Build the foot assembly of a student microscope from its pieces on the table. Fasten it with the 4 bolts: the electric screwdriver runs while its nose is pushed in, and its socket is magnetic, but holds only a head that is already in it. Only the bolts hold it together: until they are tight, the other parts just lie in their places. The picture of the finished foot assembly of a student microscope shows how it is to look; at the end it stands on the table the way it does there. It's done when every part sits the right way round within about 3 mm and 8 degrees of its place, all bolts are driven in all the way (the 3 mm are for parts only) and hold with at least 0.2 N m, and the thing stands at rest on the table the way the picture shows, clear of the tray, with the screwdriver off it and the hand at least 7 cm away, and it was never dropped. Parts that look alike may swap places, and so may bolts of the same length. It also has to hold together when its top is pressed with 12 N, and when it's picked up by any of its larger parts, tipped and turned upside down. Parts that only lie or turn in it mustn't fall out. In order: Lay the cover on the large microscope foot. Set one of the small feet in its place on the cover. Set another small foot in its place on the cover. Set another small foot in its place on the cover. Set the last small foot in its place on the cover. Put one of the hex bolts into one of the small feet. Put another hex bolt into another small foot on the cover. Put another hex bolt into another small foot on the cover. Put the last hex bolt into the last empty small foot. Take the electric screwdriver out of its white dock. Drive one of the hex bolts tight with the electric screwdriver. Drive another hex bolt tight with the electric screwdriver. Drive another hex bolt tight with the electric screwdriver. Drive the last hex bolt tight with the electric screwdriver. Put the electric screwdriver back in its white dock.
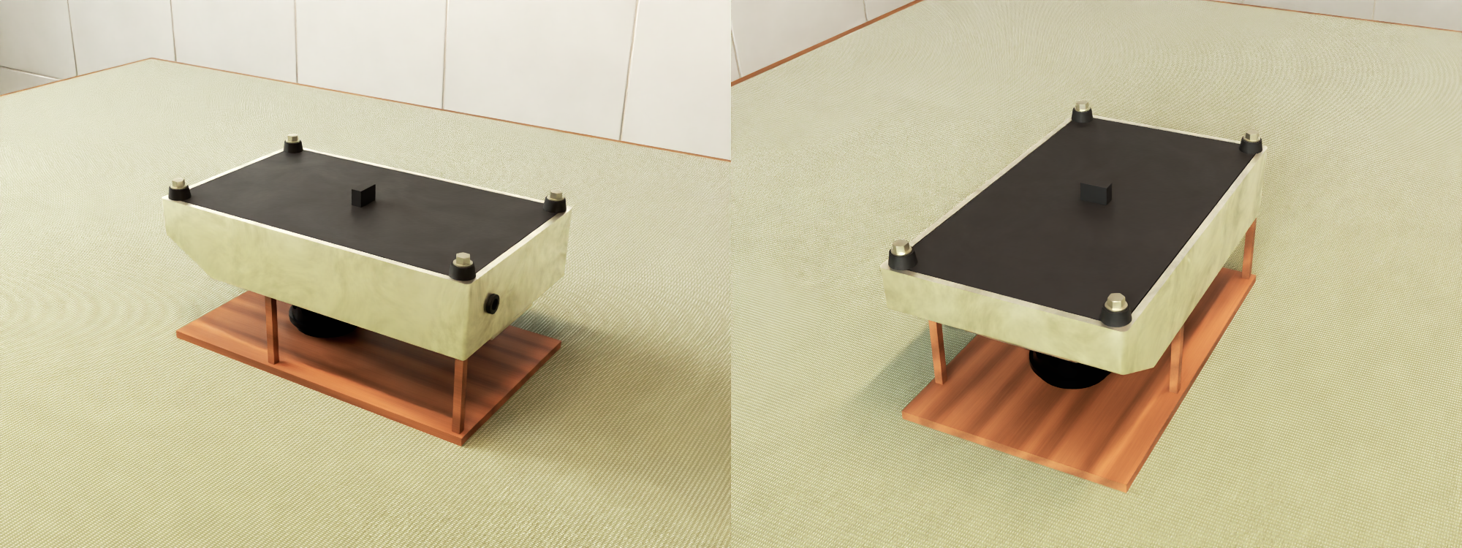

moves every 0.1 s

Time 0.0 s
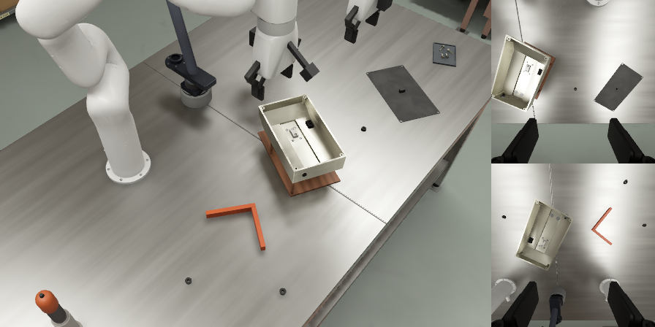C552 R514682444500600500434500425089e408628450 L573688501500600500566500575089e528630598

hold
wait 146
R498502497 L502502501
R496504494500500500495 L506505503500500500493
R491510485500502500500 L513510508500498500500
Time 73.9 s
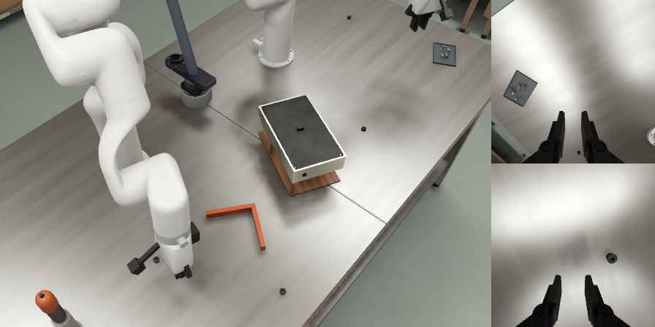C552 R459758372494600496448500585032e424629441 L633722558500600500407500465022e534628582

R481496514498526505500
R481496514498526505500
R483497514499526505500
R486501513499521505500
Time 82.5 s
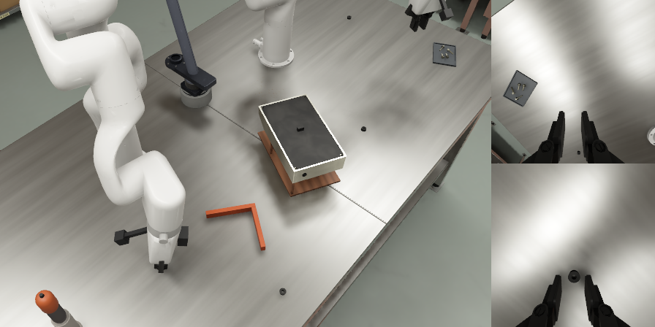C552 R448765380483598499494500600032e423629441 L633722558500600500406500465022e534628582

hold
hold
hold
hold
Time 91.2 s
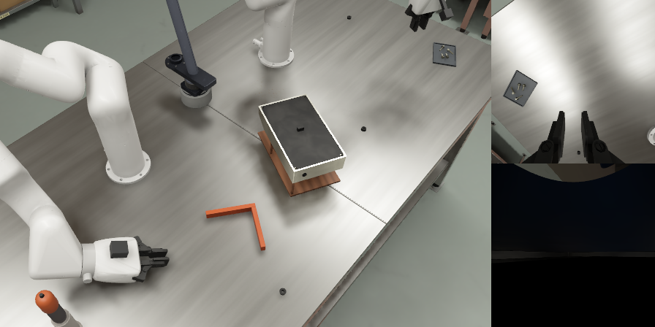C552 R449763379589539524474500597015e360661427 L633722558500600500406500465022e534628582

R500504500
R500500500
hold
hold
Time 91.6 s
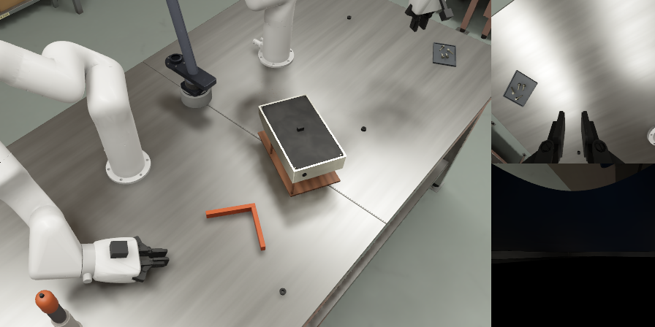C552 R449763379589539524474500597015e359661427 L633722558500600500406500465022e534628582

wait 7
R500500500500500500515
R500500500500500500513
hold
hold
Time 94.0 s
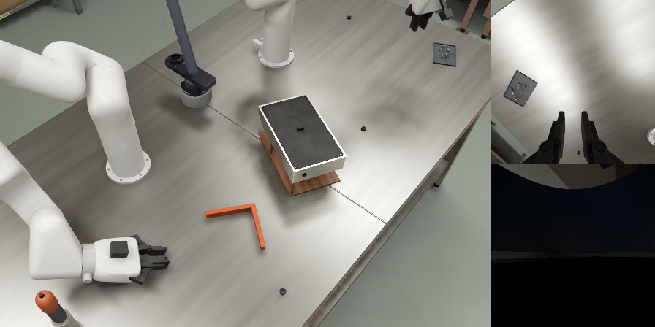C552 R449763379589539524474500597029e360661427 L633722558500600500406500465022e534628582

R502495500498500509500
R502495500496500517500
R503495500494500523500
R504497502493500526500
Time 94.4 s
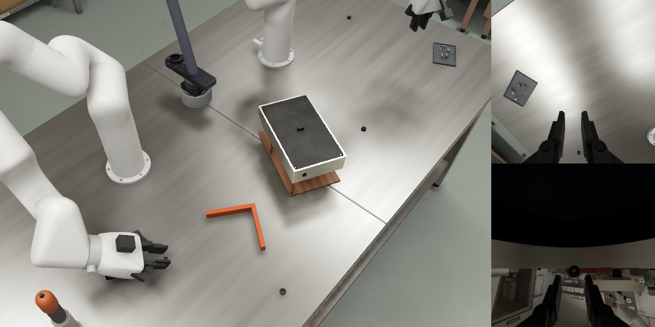C552 R450761379578559521474500597032e370648430 L633722558500600500406500465022e534628582

R505497502492500527500
R505498501492500528500
R504498501492500528500
R504499502492500528500
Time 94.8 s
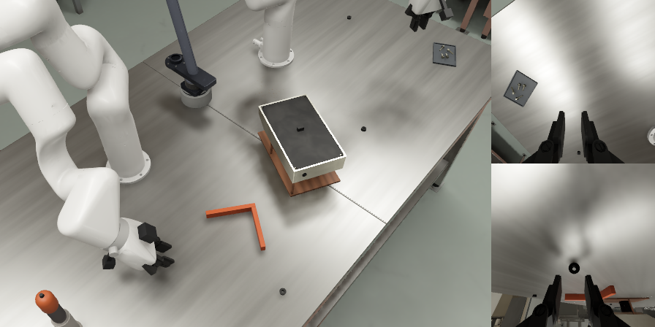C552 R451760379548587513474500597032e395632438 L633722558500600500406500465022e534628582

R504501502492500528500
R505503502493500527500
R505502502493500526500
R505501503493499526500
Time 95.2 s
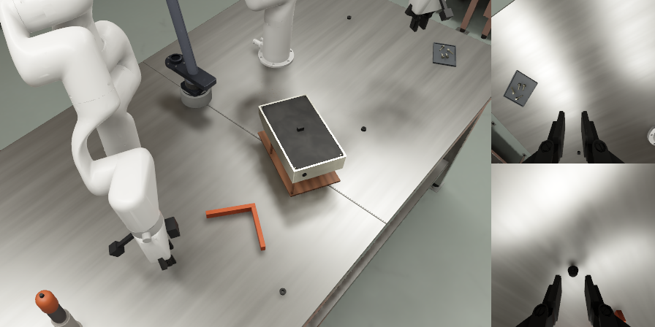C552 R453761380511599503474500597032e412628444 L633722558500600500407500465022e534628582

R504501501494500521500
R503502499496500515500
R501501499498500508500
R502500500
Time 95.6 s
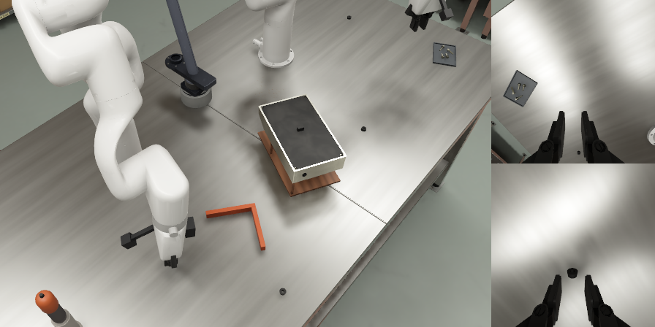C552 R454761380487599497474500597032e419628443 L633722558500600500406500465022e534628582

hold
hold
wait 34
R500501500
R500504500500499501500
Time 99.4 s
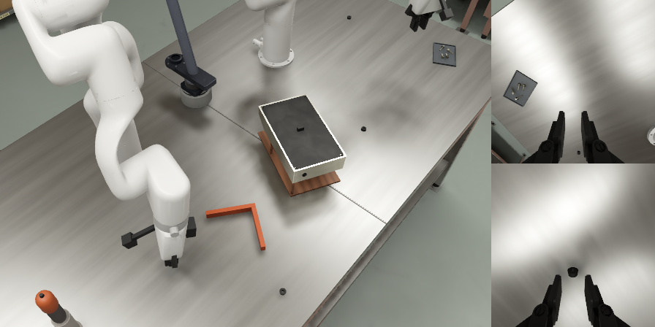C552 R454761380487599497474500597032e419628443 L633722558500600500406500465022e534628582

R500505500
R501505500
R500504500
R500505500
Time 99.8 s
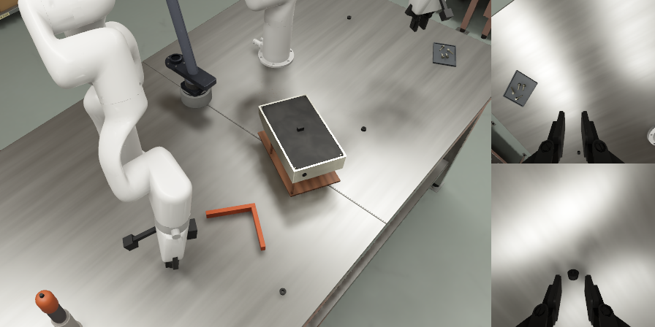C552 R454764380486599497473500596032e422629442 L633722558500600500406500465022e534628582

R500505500
R500504500
R500504500
R500504500
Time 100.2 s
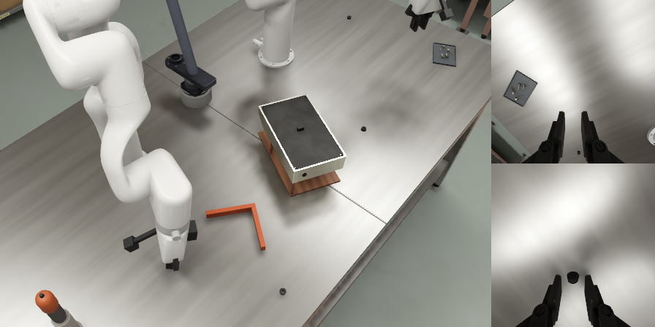C552 R454765380486599497473500596032e424629441 L633722558500600500406500465022e534628582

R500504500
R500500501
hold
hold
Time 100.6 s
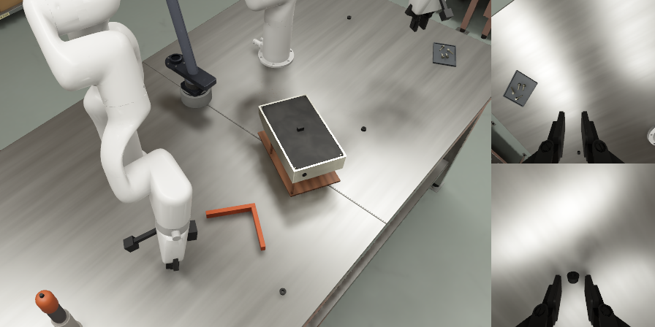C552 R454765380486599497473500596032e424629441 L633722558500600500406500465022e534628582

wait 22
R500500500500500500476
hold
hold
hold
hold
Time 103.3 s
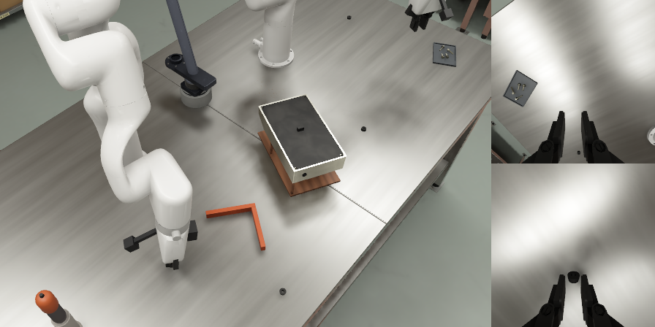C552 R454765380486599496473500596017e424629441 L633722558500600500406500465022e534628582

hold
hold
hold
hold
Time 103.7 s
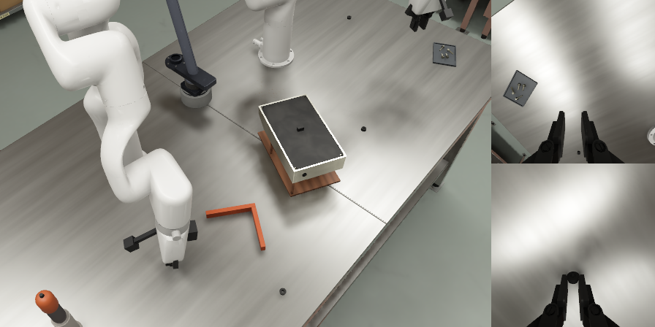C552 R454765380486599496473500596015e424629441 L633722558500600500406500465022e534628582

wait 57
R500496500
R502491500
R509481498500500499500
R519474498500498497500
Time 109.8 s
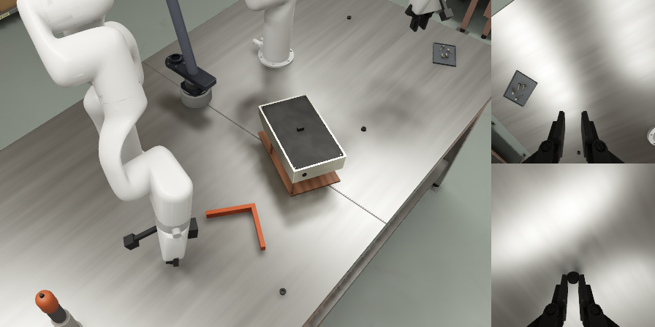C552 R455761380487599497473500596014e420628443 L633722558500600500406500465022e534628582

R534474500502495494500
R546478504504492490500
R553483509506489485500
R552484511508486481500
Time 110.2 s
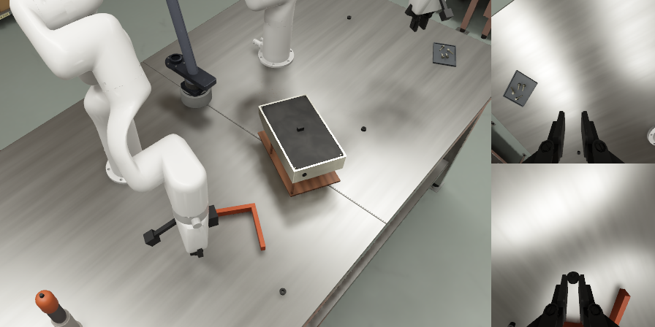C552 R473752382501600501463500593015e417628445 L633722558500600500406500465022e534628582

R552485514510484479500
R551485515512483478500
R551486518514483479500
R550486518515483479500
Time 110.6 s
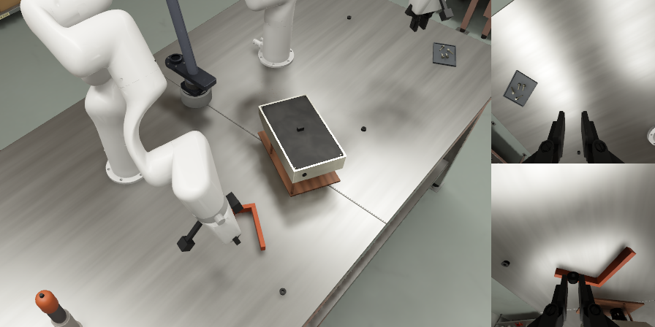C552 R494746388527594520442499582015e423628444 L633722558500600500406500465022e534628582

R551485521517482479500
R549485522518483481500
R549484524519483483500
R548485526520483483500
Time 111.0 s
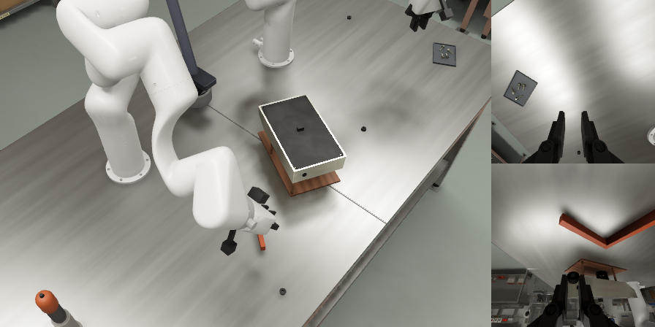C552 R515739398541576550423499564015e440633440 L633722558500600500407500465022e534628582

R546486527521483485500
R544488529523483486500e546532477
R541489530523482488500
R539490530524483489500
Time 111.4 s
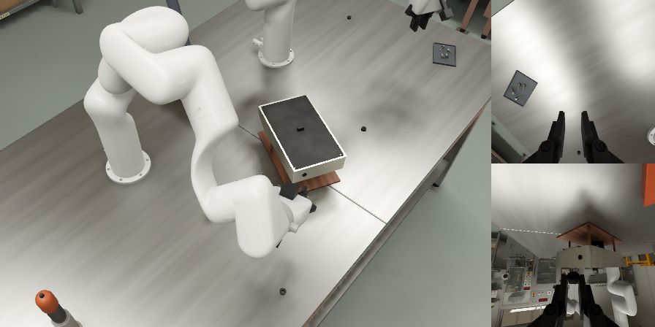C552 R533733410537549579409500542014e458644432 L633722558500600500406500465022e534628582

R539489533525483491500
R538490536525483493500
R538490537523484494500
R537492537521486496500e527552486
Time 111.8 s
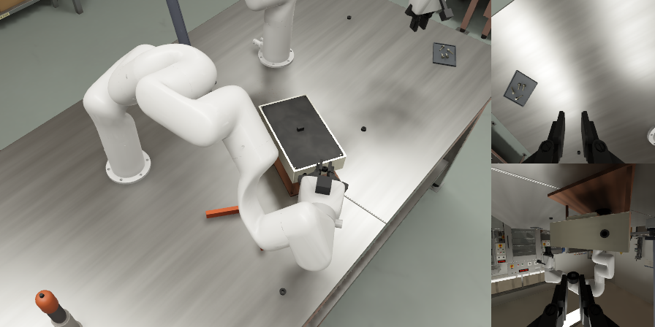C552 R550728424519516597402500519014e471663421 L633722558500600500406500465022e534628582

R534496538517490498500
R529501536512493499500
R520509527507497499500
R511516517
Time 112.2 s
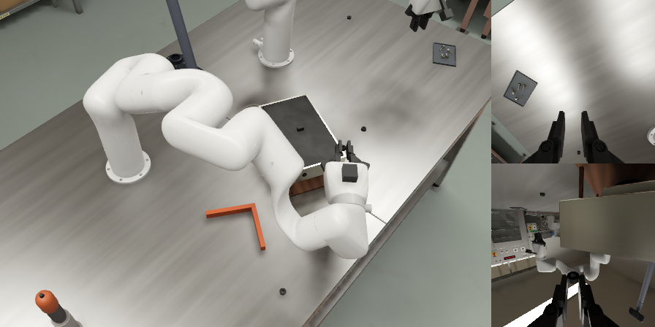C552 R562728439507498600400500507014e479679420 L633722558500600500406500465022e534628582

R504516507
R501511503 L500500500
R500505500500500500500
hold
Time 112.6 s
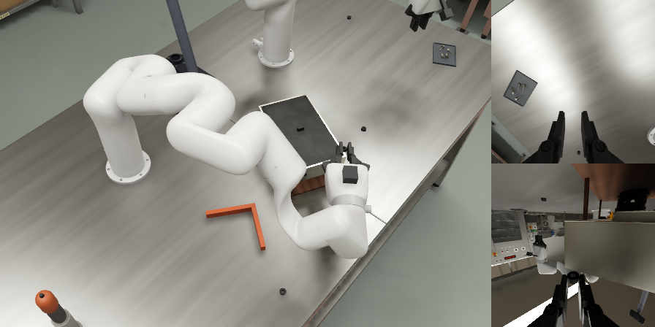C552 R563733441507497600400501507014e480681420 L633722558500600500407500465022e534628582

hold
R500500500
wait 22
R500503500
R500505499
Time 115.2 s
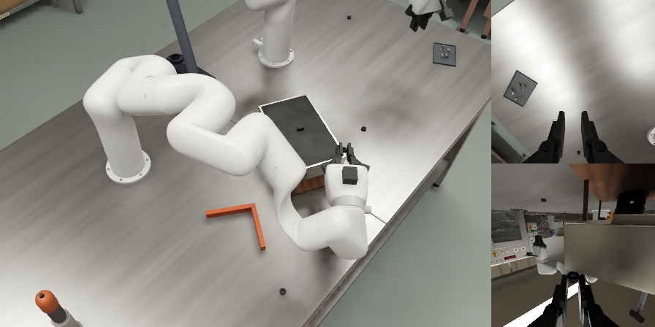C552 R563733441507497600400501507014e480682420 L633722558500600500406500465022e534628582

R499506499
R499505499
R500505500
R500506501
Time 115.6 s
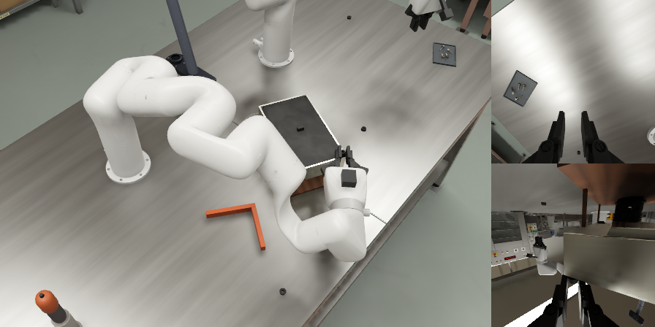C552 R562736440507497600400500507014e480684420 L633722558500600500406500465022e534628582

R500505500
R499504500
hold
R500500500
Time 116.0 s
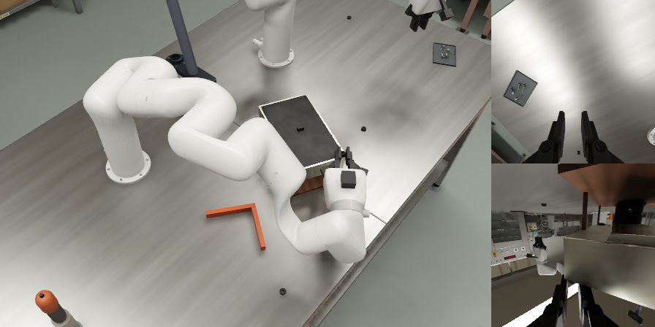C552 R562737440507497600400501507014e480684420 L633722558500600500406500465022e534628582

hold
hold
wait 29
R500500500500500500514
R500500500500500500512
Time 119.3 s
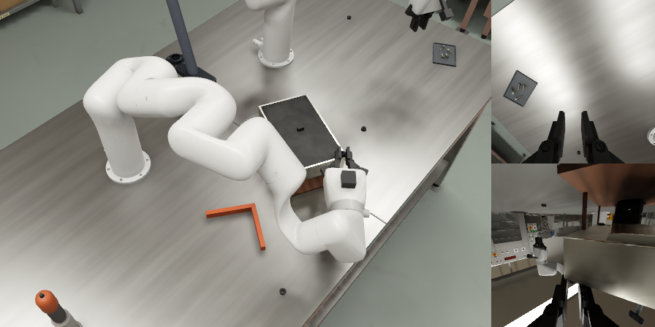C552 R562737440507497600400500507014e480684420 L633722558500600500406500465022e534628582

hold
hold
hold
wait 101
R500499499
